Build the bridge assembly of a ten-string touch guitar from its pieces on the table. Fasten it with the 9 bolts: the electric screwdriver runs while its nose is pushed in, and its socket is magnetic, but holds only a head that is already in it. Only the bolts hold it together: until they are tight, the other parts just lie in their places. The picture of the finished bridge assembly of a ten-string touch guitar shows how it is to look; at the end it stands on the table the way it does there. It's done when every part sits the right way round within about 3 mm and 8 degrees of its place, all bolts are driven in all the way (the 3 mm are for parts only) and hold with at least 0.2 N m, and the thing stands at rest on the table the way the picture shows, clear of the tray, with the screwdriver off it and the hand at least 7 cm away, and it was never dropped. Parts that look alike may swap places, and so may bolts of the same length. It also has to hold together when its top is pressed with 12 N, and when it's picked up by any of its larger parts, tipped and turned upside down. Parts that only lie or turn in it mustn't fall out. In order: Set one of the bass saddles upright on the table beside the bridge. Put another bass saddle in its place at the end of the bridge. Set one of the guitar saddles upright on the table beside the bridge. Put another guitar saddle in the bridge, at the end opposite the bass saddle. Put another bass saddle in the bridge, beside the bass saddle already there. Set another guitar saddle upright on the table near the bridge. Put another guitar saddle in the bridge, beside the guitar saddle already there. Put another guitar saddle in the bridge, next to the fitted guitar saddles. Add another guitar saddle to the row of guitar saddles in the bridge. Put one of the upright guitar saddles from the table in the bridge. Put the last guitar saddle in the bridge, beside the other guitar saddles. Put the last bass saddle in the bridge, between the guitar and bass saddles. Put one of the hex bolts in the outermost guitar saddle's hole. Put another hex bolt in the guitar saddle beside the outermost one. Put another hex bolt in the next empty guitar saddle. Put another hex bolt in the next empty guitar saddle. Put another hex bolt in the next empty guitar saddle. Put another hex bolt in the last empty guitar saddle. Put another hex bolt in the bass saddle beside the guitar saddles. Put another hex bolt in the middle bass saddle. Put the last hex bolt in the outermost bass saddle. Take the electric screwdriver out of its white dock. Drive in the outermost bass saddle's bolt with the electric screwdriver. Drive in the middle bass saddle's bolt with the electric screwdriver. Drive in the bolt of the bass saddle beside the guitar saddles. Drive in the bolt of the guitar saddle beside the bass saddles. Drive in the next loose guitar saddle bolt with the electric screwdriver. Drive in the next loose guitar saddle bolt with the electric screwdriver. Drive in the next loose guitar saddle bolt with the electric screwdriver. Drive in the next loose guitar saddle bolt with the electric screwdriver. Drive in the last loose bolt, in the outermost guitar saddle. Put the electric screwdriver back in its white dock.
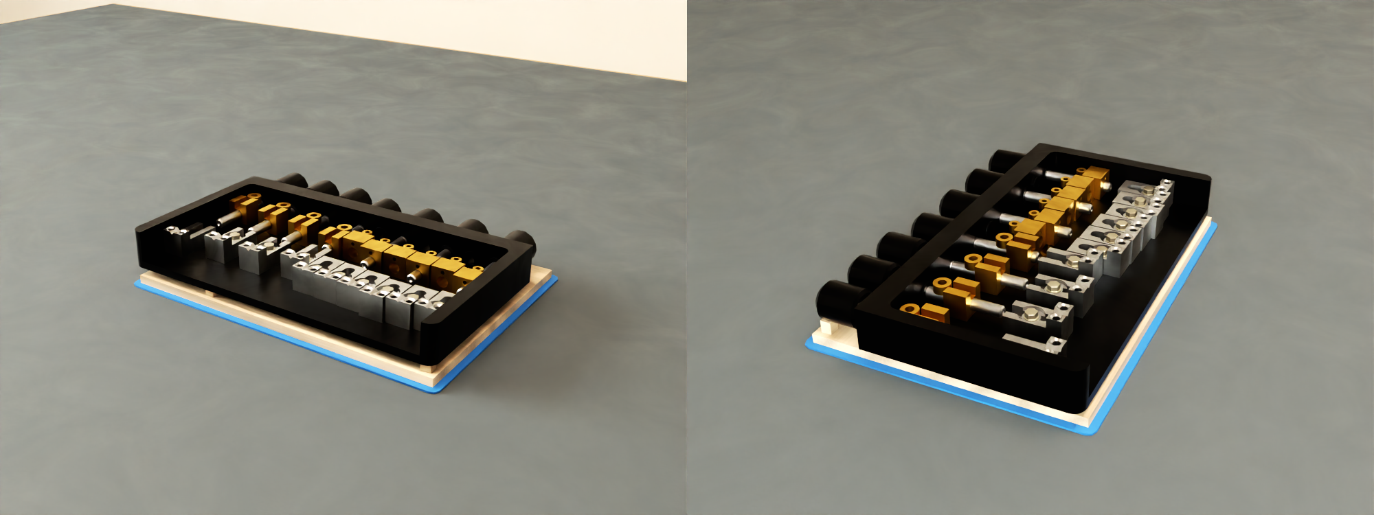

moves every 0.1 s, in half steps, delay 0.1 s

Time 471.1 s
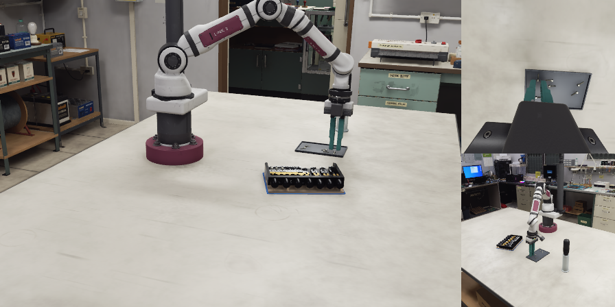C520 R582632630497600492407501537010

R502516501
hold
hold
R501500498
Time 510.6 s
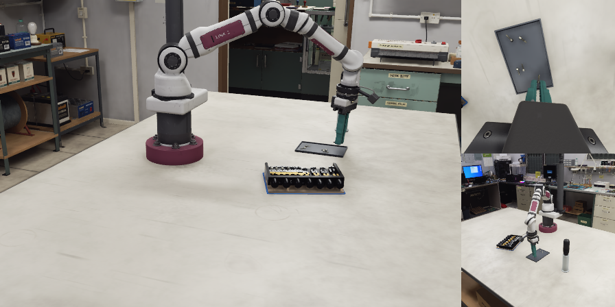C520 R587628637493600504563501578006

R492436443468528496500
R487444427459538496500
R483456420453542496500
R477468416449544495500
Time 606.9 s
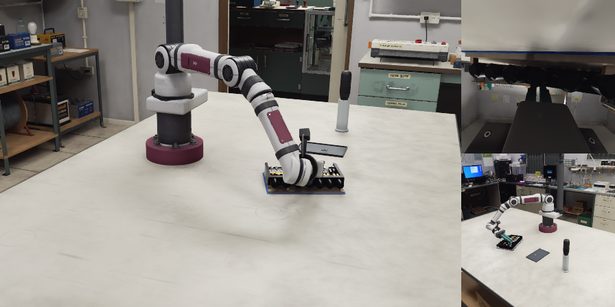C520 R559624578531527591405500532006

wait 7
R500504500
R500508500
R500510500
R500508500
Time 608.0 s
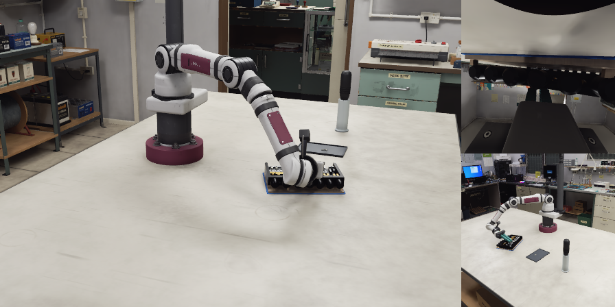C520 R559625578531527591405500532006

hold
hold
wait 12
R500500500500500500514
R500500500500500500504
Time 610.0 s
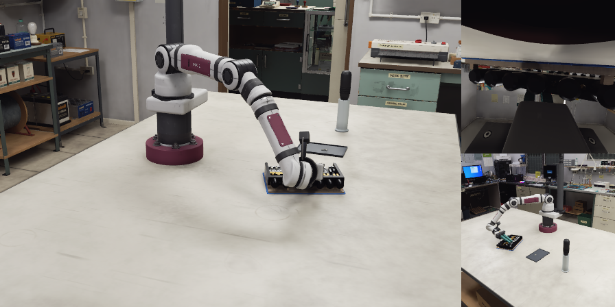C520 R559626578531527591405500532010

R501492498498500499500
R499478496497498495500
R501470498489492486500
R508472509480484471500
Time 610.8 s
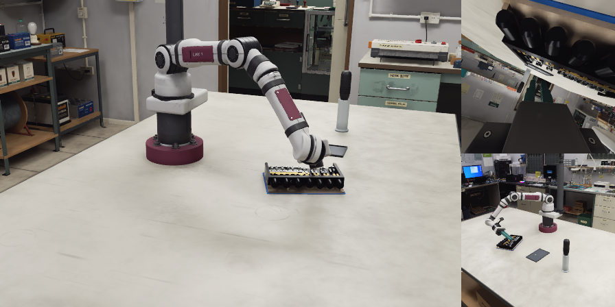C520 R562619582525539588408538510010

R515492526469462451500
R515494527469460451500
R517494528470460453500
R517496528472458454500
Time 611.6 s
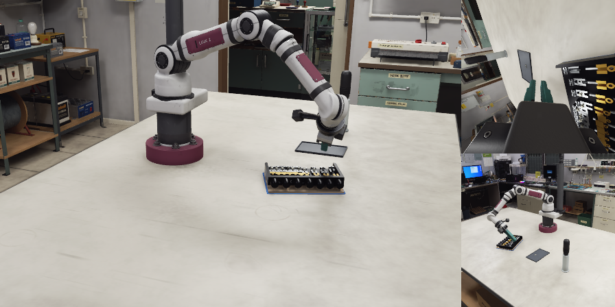C520 R569616594510563577471575441010

R512498531477450460500
R512498531479448460500
R512500531481446461500
R512502531480446463500
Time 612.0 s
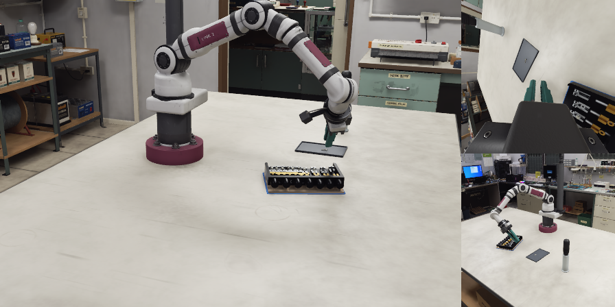C520 R571616601503574568519566427010

R511502533480444463500
R509502532481444465500
R510500530483442468500
R510502530485442468500
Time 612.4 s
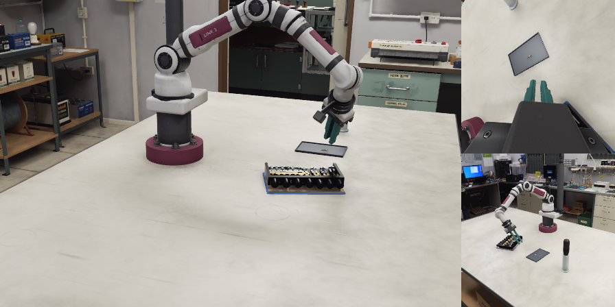C520 R573616607497583556564545437010

R510504530485440468500
R509504532485438473500
R510504530485438474500
R508506530487438475500
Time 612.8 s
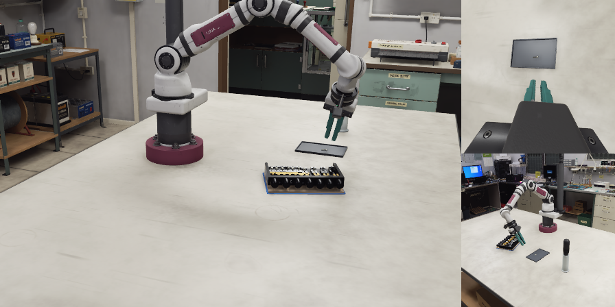C520 R576617614493590544593522471010

R507508531487436475500
R505508531486436477500
R505508533487436479500
R505510533487434481500
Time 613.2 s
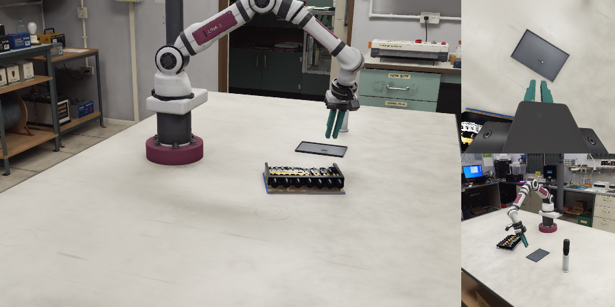C520 R577619621491595530598504517010

R503512530488434484500
R501514530488434486500
R501516530487436488500
R500520529488440490500
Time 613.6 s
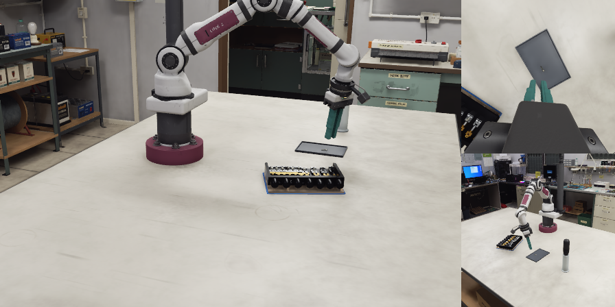C520 R578622628490598516578497563010

R501524525490446491500
R500528521492454493500
R500532515495466496500
R500532508497478497500
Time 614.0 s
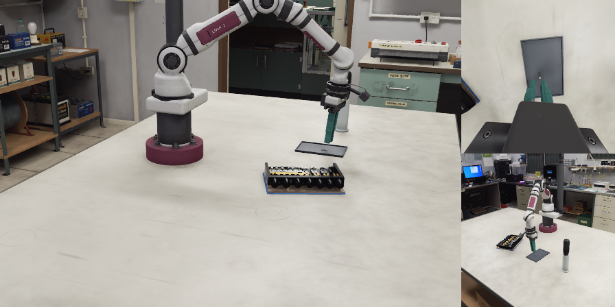C520 R578627633491599505549500587010

R499526504498490499500
R500512500
hold
R500500500
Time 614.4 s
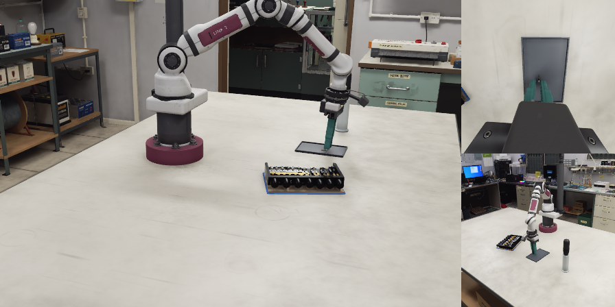C520 R577631634491600503542501591010

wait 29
R500502500
R500504500500504500500
R500508500
R500510500500504500500
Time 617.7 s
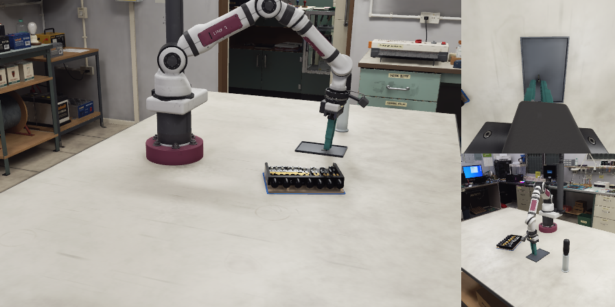C520 R577632634492600504544500590010

R500508500
R500506500
hold
R502502501
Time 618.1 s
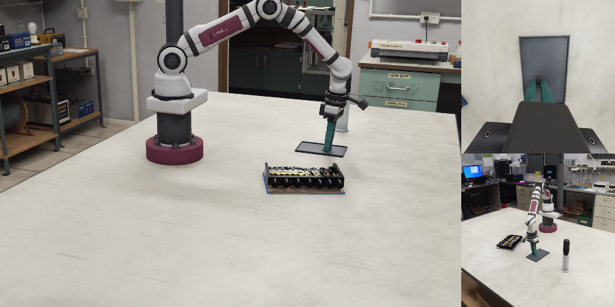C520 R577634634491600504545500589010

R502500501500500500490
hold
hold
hold
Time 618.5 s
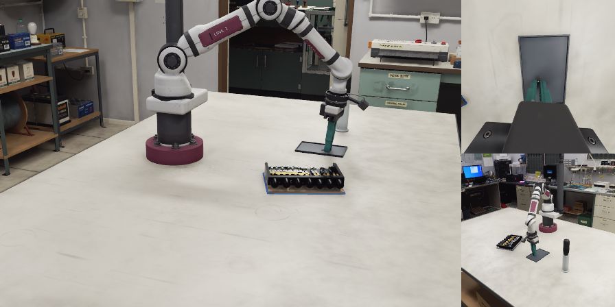C520 R578634634492600504545500589006

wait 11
R498498499500506500500
R498496499500516500500
R499496498500528500500
R501498498500536500500
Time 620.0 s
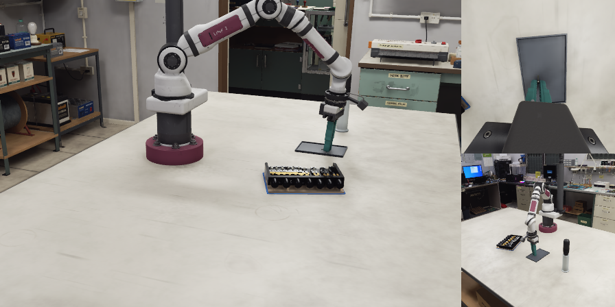C520 R577633634492600505552500585006

R500500500500534500500
R500502500500524500500
R501504498500514500500
hold
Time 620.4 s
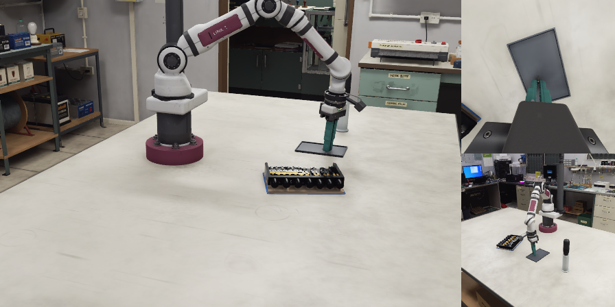C520 R577633633493600506569500572006

R499502502500502500514
R499500502500500500505
hold
hold
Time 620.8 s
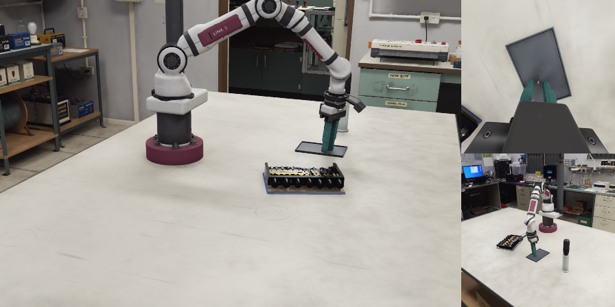C520 R577634634493600506570500571020

hold
hold
R500496500500498500500
R502488501500492500500
R502486501500486500500
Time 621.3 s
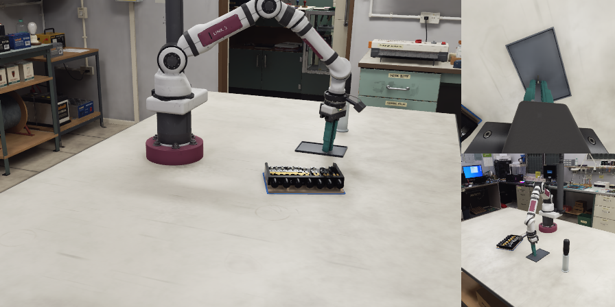C520 R577633634493600506570500571011

R502490501500484500500
R500496500500486500500
R500498500
hold
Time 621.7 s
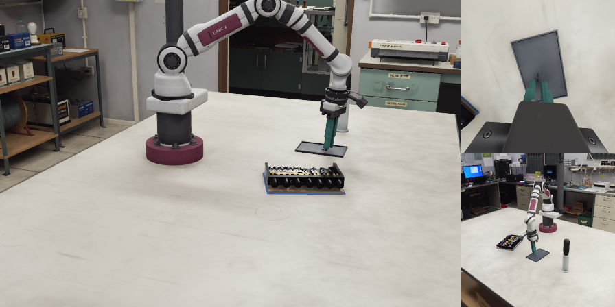C520 R578631634493600506562500578011

hold
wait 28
R500504500
R500512500
R501518498
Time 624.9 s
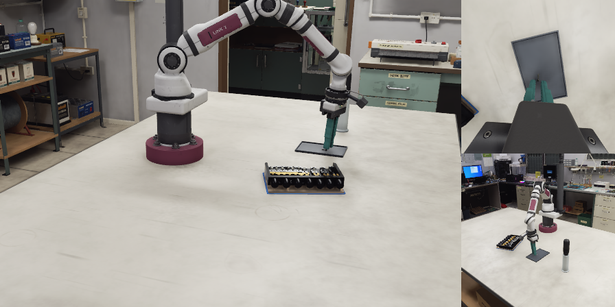C520 R578631634493600506562500579011

R499512498
hold
R500500500
hold
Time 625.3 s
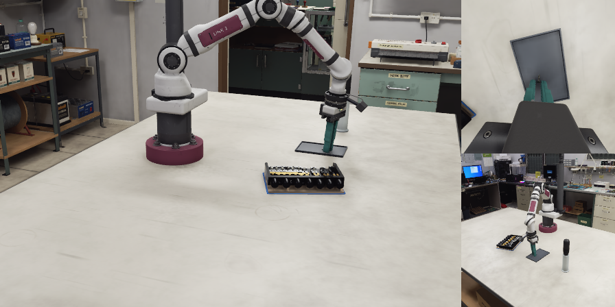C520 R578634633493600506562500579011

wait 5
R500500500500500500489
hold
hold
hold
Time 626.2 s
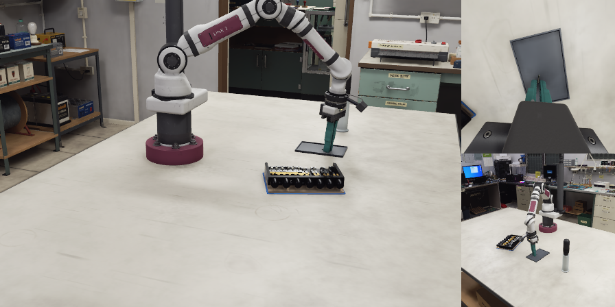C520 R578634633493600506562500579006

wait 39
R500498500
R500486500
R499468498498500499500
R499448489493504496500
R501430477486508490500
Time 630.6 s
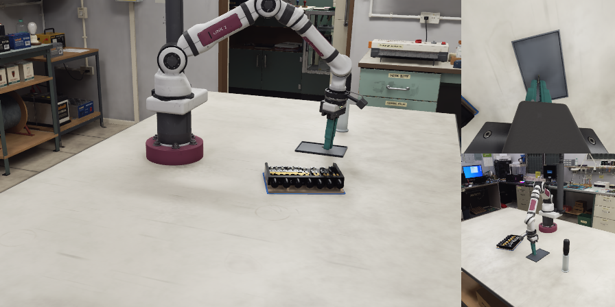C520 R578631633493600505562500579006

R497430455476516484500
R491438433465522477500
R486452423459526475500
R483466424458526475500
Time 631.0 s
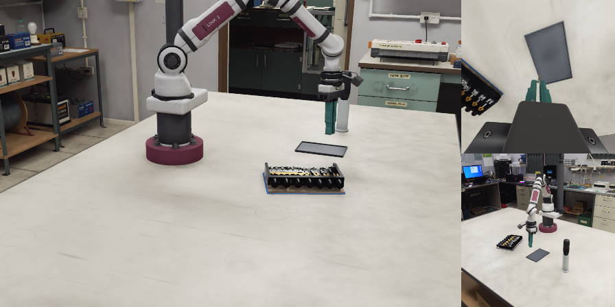C520 R577616624506599489570504571006

R483478426457526477500
R482486430459526477500
R475490430457526477500
R468494428453528477500
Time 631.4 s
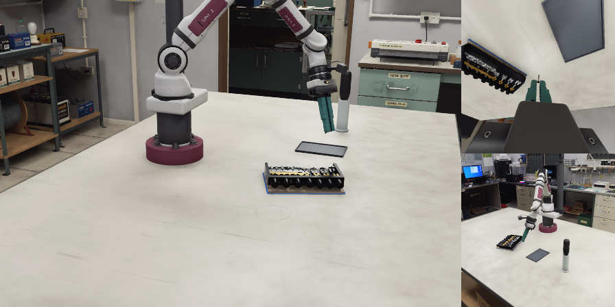C520 R573611608518590460583508555006

R463498422449530476500
R460500417445530475500
R459506421443530474500
R459510427442528476500
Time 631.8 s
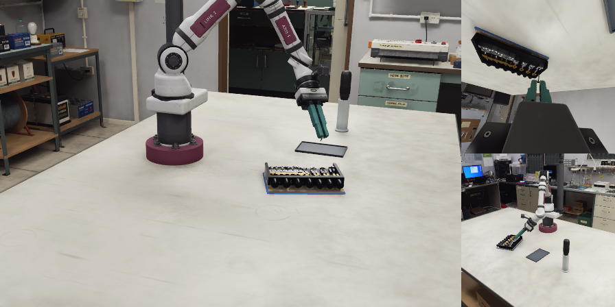C520 R565611592520566428594508533006

R462516440448522480500
R466522452457518485500
R476526468469514491500
R487528479481508494500
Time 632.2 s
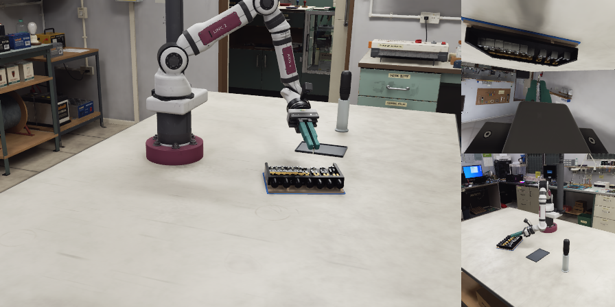C520 R558614579513533406599502514006

R495522490490502497500
hold
hold
hold
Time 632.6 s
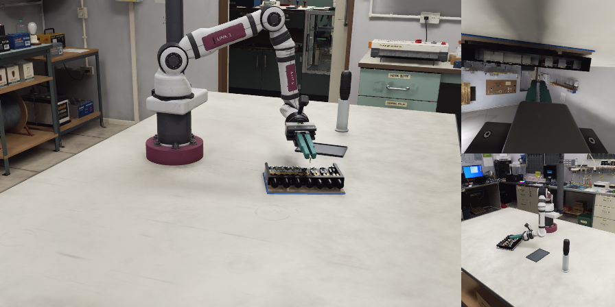C520 R556618576510524403599500511006

hold
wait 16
R508504502
R528516504
R546530506
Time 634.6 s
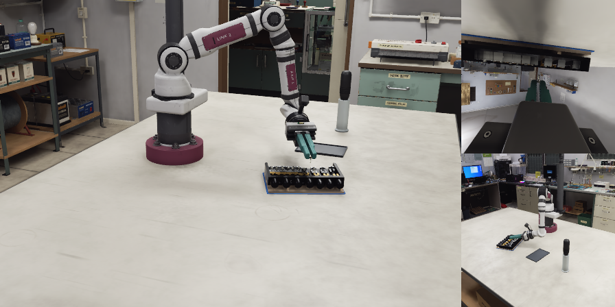C520 R556619576510524403599500511006

R547532504
R532522504
hold
hold
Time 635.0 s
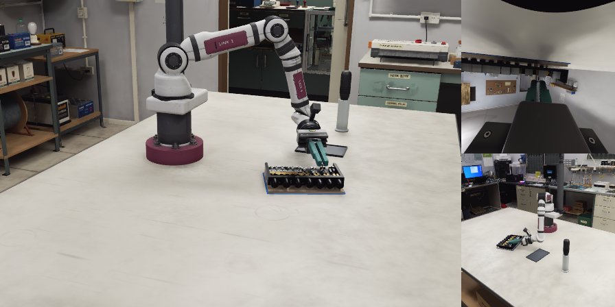C520 R565624577510524403599500510006

hold
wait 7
R500500500501500498500
R500500500501500496500
hold
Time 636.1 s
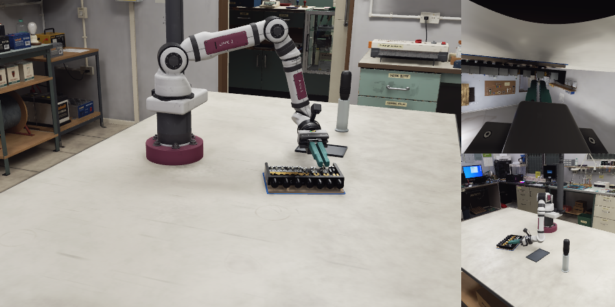C520 R565624577511524404599500511006

hold
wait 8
R500504500
R500510500
R500510500
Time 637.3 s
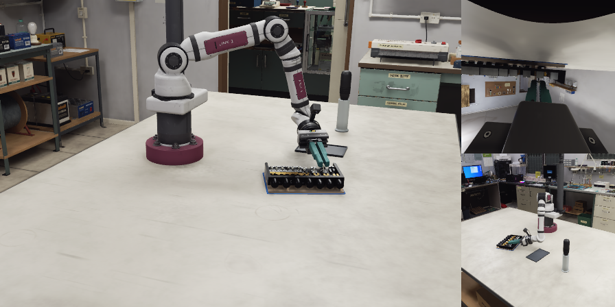C520 R565625577511524404599499511006

hold
hold
R500500500
hold
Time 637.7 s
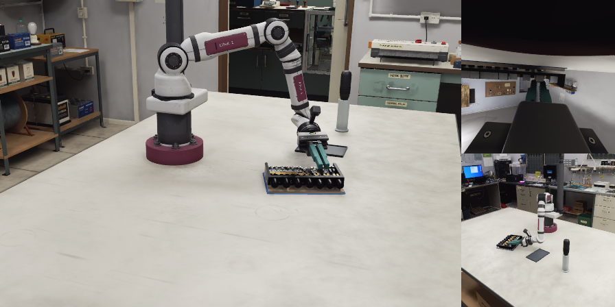C520 R565626577511524404599499511006

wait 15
R500500500500500500514
R500500500500500500504
hold
hold
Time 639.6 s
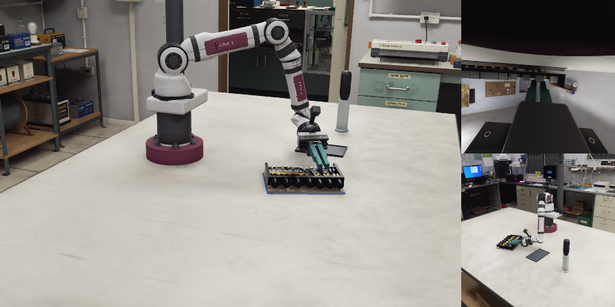C520 R565626577511524404599499511010

hold
hold
R499492502
R496476505504500501500
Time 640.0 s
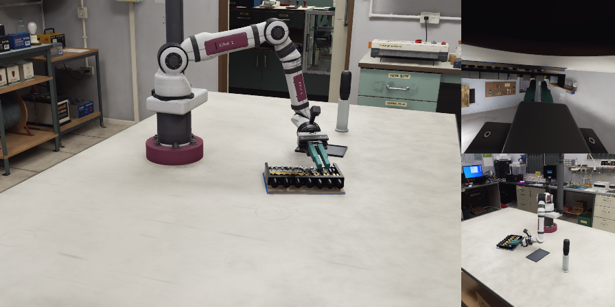C520 R565626577511524404599499511010

R491466503514494508500
R480468498532484518500
R469476493547474525521
R458486494553466526500
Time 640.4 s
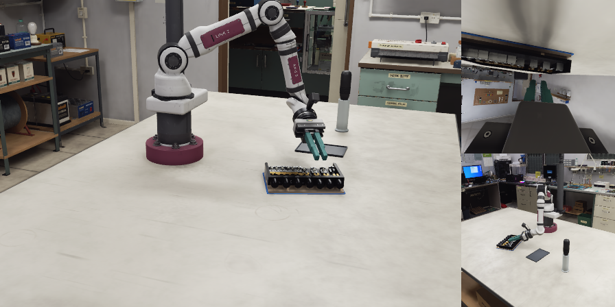C520 R562619577516541410598505520010

R455496497551462524540
R456502499549460519540
R463506499542462513540
R471510498533466508536
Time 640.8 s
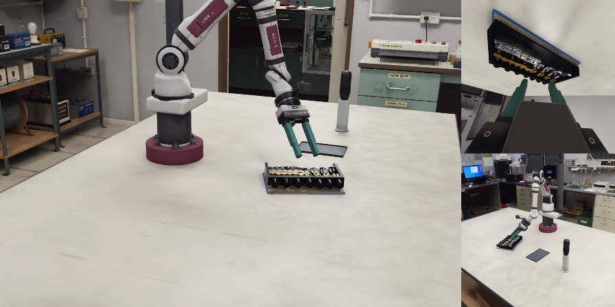C520 R553618577530573438586507550052

R482512499524476503500
R488516498514486502500
R494514498506492502500
R498508499
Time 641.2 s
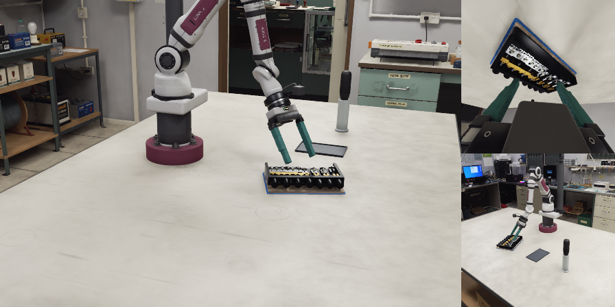C520 R549621576536582455577501564080

R500502500502500501500
hold
hold
hold
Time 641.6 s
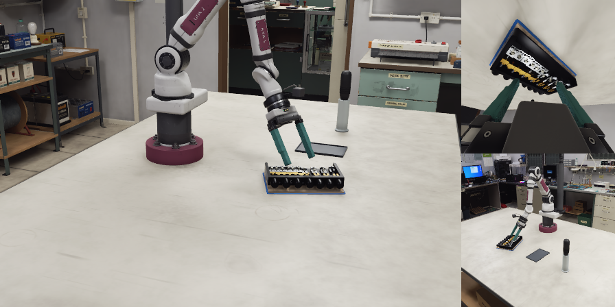C520 R549622576536582456577500564080

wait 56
R499486502
R499466502501500498500
R501446502501502498500
R505430504503504497500
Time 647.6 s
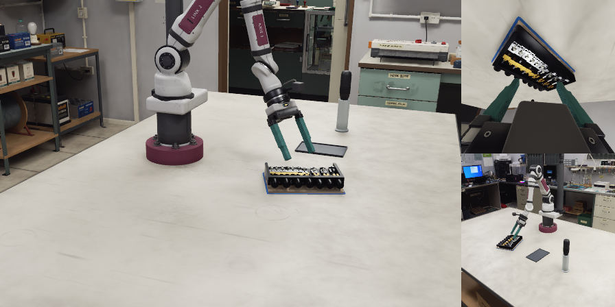C520 R549617577537582456577500564080

R508426509506506495500
R513430512508506494500
R520436517511508493500
R524438518511510491500
